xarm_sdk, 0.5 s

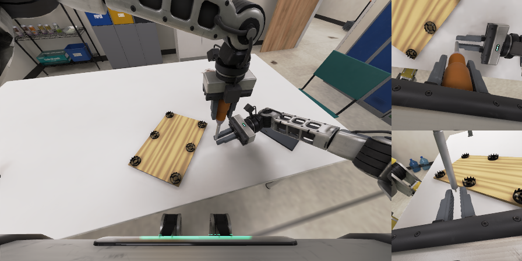R 395 -86 62, -33 92 -22, 94 34 0, 13. L 391 -77 203, -1 0 -100, 15 -99 0, 37. Base. Head 0 52. Camera 115 0 477, 62 0 -79, 0 -100 0
right.set_servo_cartesian([395.0, -86.2, 62.4, 179.9, -77.5, 110.2])
right.set_gripper_position(103)
left.set_servo_cartesian([390.6, -76.5, 203.1, 179.9, 0.4, 8.6])
left.set_gripper_position(283)
base.move(0.0, 0.0, 0.0)
head.move(-0.1, 52.0)

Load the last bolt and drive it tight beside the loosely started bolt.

right.set_servo_cartesian([397.8, -93.8, 64.1, 186.2, -76.4, 103.6])
right.set_gripper_position(66)
left.set_servo_cartesian([388.7, -68.3, 212.5, 179.6, 0.4, 8.1])
left.set_gripper_position(207)
head.move(0.0, 51.9)
